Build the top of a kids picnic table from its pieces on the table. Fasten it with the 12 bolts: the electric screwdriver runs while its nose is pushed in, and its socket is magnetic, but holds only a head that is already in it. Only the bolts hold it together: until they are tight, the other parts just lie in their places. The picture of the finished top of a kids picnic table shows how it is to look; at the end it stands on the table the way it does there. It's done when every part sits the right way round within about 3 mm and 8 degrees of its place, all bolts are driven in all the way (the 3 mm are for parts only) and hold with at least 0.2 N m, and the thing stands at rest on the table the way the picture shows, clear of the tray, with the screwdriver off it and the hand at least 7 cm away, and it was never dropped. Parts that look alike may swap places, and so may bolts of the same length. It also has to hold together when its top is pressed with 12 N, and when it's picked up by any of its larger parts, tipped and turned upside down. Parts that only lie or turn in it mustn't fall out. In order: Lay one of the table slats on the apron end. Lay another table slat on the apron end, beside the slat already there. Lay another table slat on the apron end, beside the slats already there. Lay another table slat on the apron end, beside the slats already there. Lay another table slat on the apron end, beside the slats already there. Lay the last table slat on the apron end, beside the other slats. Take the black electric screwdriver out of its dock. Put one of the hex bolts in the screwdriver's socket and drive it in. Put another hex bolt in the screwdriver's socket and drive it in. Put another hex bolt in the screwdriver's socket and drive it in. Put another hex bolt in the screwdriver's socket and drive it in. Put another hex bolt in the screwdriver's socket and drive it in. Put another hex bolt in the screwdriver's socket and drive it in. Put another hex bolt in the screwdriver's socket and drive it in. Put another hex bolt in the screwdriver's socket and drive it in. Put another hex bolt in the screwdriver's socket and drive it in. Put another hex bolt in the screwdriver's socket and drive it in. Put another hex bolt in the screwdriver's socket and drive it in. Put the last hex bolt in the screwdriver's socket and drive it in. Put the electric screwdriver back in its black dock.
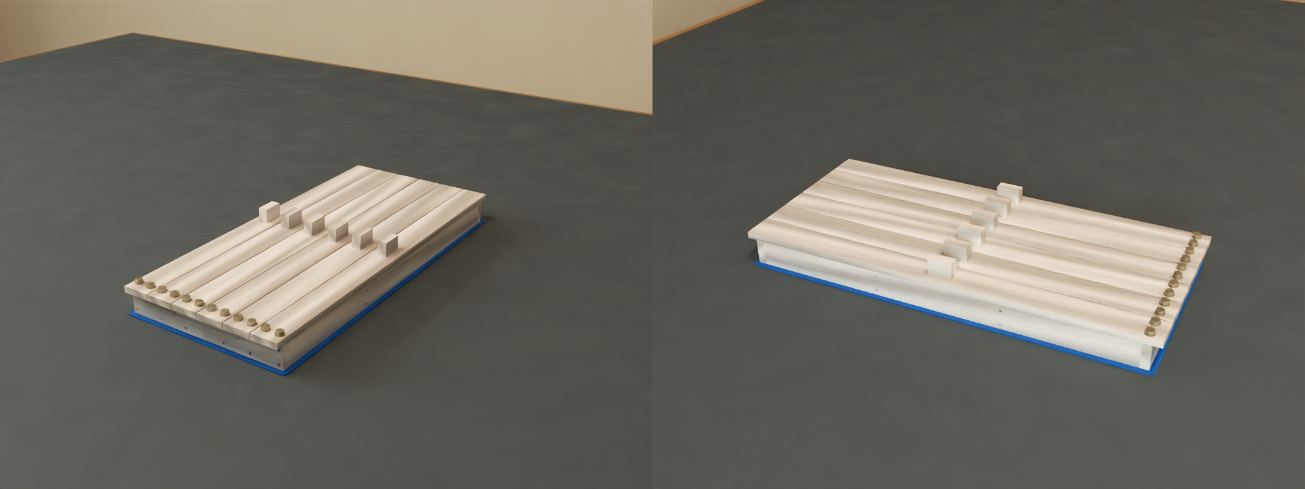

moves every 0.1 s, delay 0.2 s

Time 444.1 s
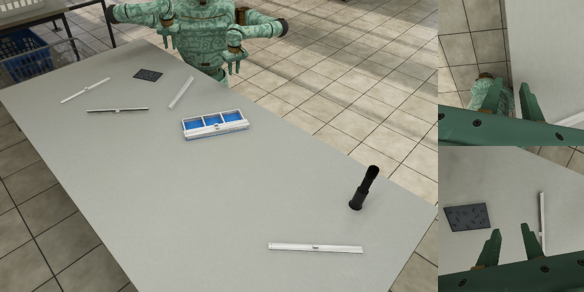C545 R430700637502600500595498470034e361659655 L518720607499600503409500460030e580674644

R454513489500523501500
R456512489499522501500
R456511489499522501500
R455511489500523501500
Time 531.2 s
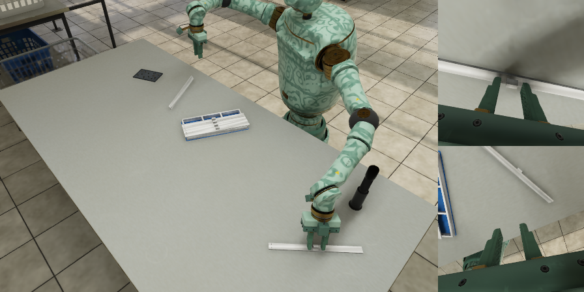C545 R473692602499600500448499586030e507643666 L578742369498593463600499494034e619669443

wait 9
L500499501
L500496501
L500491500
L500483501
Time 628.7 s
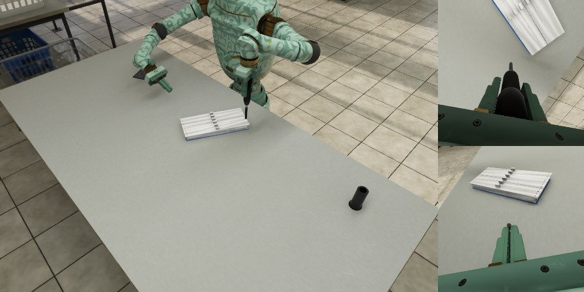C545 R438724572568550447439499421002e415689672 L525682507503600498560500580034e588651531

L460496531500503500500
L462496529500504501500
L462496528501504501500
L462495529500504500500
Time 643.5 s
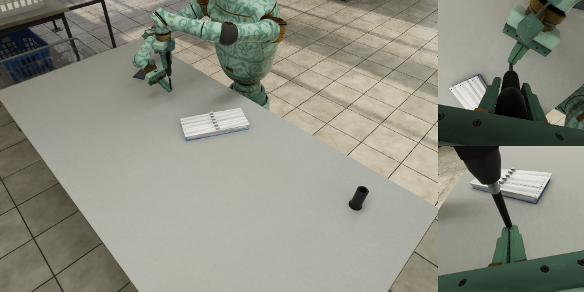C545 R438724572568550447439499421002e415690672 L438688573503600498539500592034e508642556

hold
L501499500
hold
hold
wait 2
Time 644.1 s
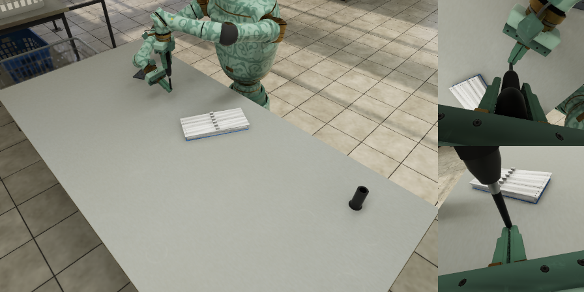C545 R438724572568550447439499421002e415690672 L438688573503600498539500592034e508642556

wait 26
R501499500500499500514
R501499500500499500507
R501499501500500500500
R500499501
hold
R499498502 L501496501
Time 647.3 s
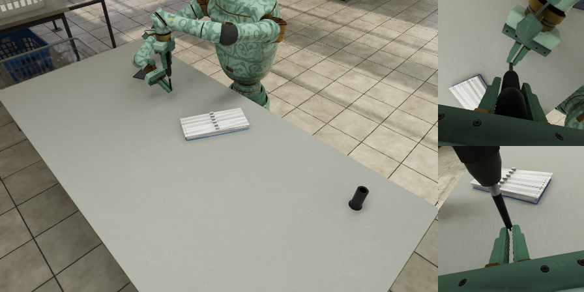C545 R438724572568550447439499421008e415690672 L438688573503600498539500592034e508643556

R497497504 L501495500
R492496510501499502500 L502494496
R487496517503497505500 L504494491
R484499527507494510500 L509496480
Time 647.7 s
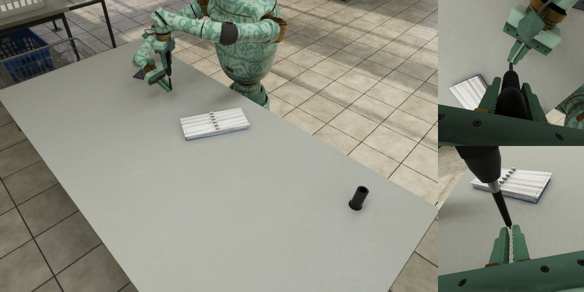C545 R437723573568550447439499421008e414689673 L438687573503600498539500592034e508642556

R482503536510491516500 L514499469
R480508543512488521500 L516502461
R478512548513487524500 L516503457
R476513551513487525500 L516505455
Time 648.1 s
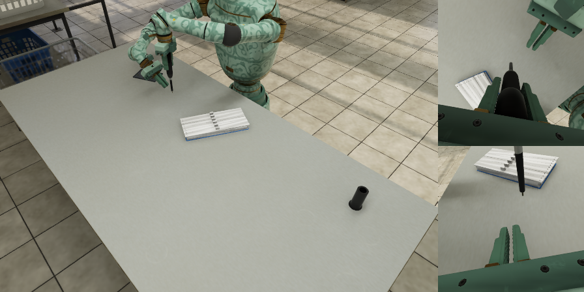C545 R431723584564564457446498416008e410682678 L441686564503600498539500592034e512642552

R475513552512486526500 L517506454
R473512552511485528500 L517507455
R472511552510485530500 L517506456
R472509550508486530500 L517507457
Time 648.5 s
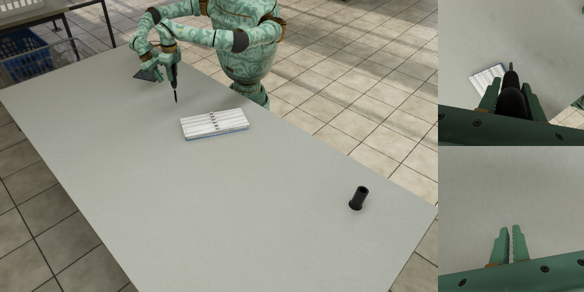C545 R419730608538591484466497406008e406669689 L449689543503600499539500592034e521647543

R473507549507486529500 L518507455
R474507546505486528500 L518507455
R475508543504487527500 L518507455
R480510536503489523500 L515509461
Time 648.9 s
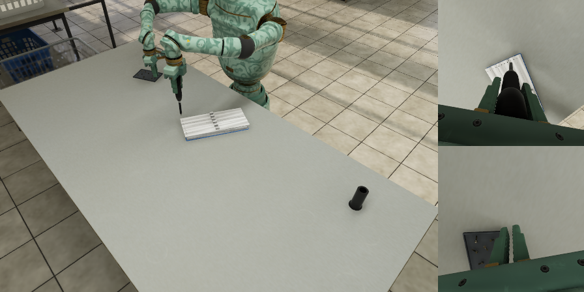C545 R409733626503600497484497401008e405663698 L455693526503600499539500592034e525650540

R486511526501492517500 L511510469
R491513515501495510500 L506510480
R496514508501498505500 L504510490
R499510503 L501507497
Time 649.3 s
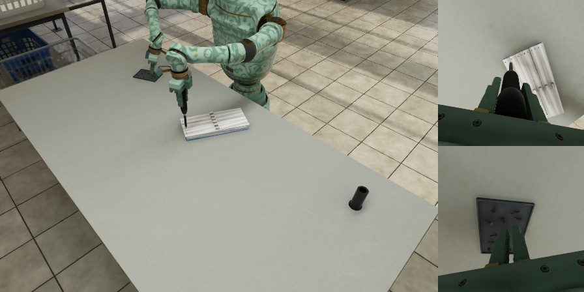C545 R399738642469595498501498400008e407662710 L462698507503600499538500592034e525654539

R501506501 L500505500
R501503501
R500501501
hold
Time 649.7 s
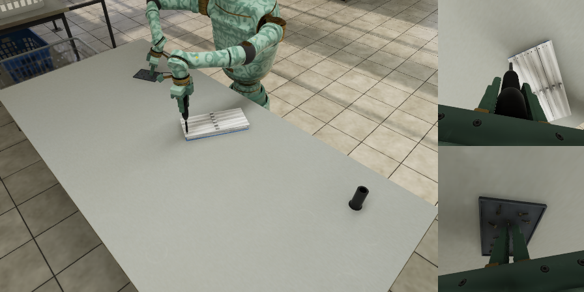C545 R399742643467594499502499400008e407663709 L462701506503600499539500592034e525656539

hold
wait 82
R501500500 L501500500
R501501500 L500503500
R501502500 L500504500
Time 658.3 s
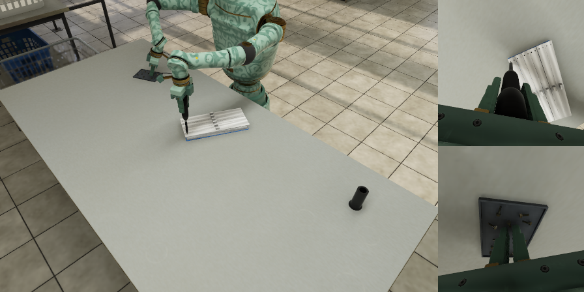C545 R399742643467594499502499400008e407663710 L462701506503600499539500592034e525656539

R501503501 L500502501
R501503501 L500500500
R501502501 L501500500
L500500500
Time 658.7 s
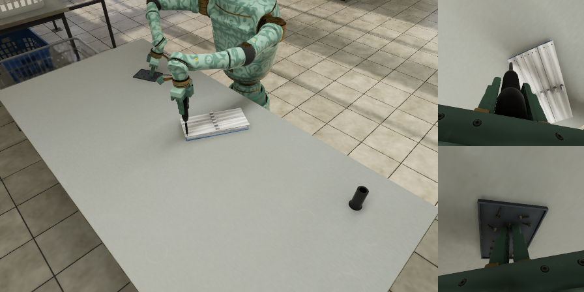C545 R399743643467594499502499400008e407664709 L462703506503600499539500592034e525657539

L500500500
L500500500
hold
hold
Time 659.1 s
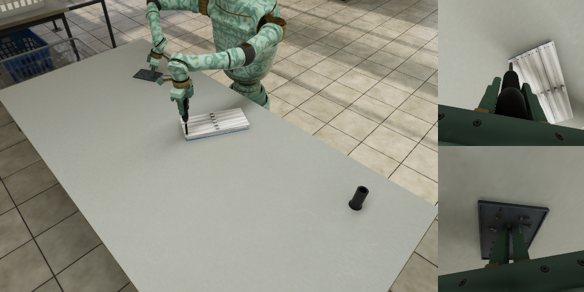C545 R399744643467594498502499400008e407664709 L462704506503600499539500592034e525657539

R500501501500500500503
R500501501500500500503
R501501501500500500497
hold
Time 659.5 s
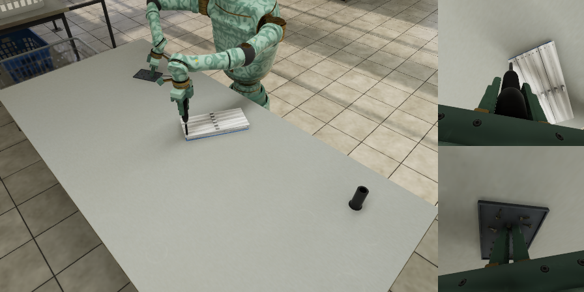C545 R399744643467594498502499400010e407664709 L462704505503600499539500592034e525657539

hold
hold
R500501501500500500495
hold
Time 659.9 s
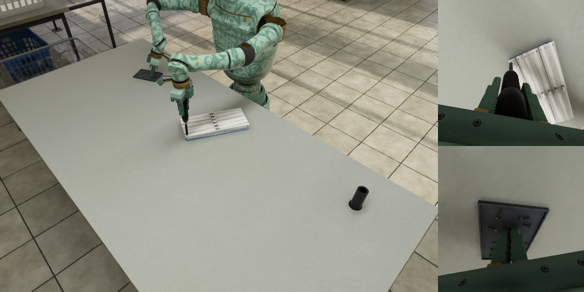C545 R399744643466594498502499400004e407664709 L462704505503600499539500592034e525657539

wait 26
L500499501
hold
L499500501
L499501501
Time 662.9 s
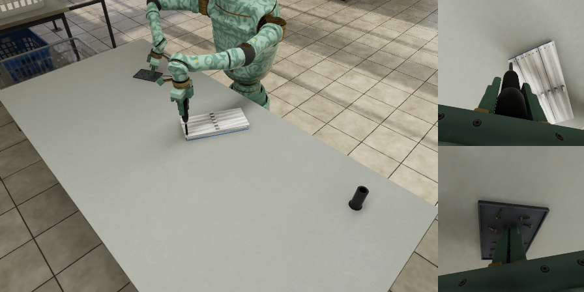C545 R399744643466594498502499400002e407664709 L462704506503600498539500592034e525657539

L500501501
L501500501
L501500501
hold
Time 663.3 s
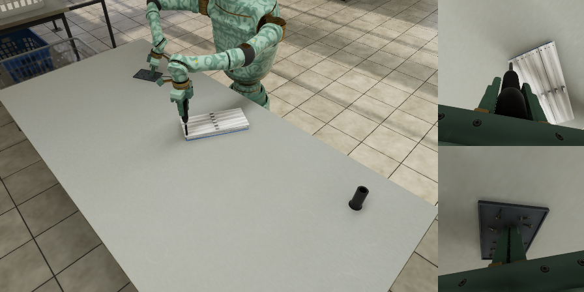C545 R399744643466594498502499400002e407664709 L462705506503600499539500592034e525658539

hold
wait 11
R500499500 L500501500
R500496500 L500502500
R501490499500500499500 L500503501
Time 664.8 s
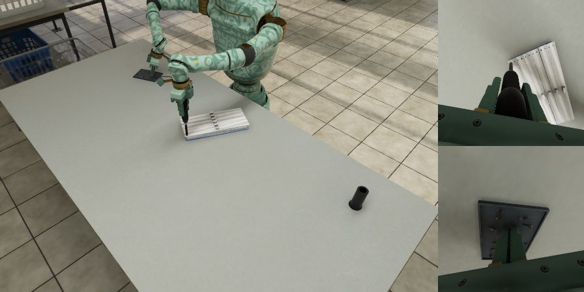C545 R399744643466594498502499400002e407664709 L462705506503600498539500592034e525658539

R502484498500500498500e500489500 L501504501
R505481491500503494500 L501505500
R511483481500506489500
R518488469499508483500 L500504500
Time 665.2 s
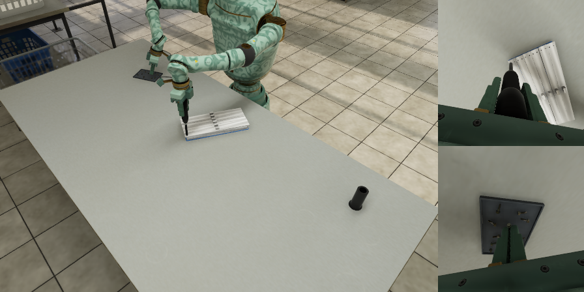C545 R399739642469595498502499400002e407662710 L462706506503600498539501592034e525658539

R524490460498511477500 L500504500
R529492454496513473500 L500504500
R531493452495513472500
R530494452494513472500
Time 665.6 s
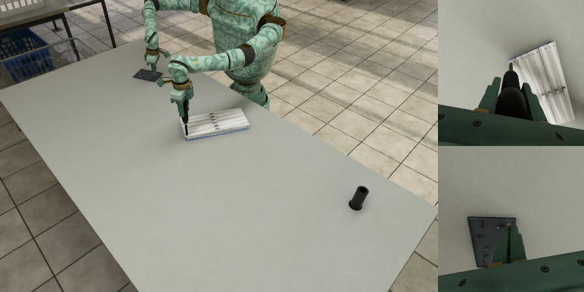C545 R408734628496600499487499401002e406660700 L461706506503600498539500592034e525658539

R527493453493512474500
R526492453491513474500 L500504501
R526492453489513474500
R526491450488514474500
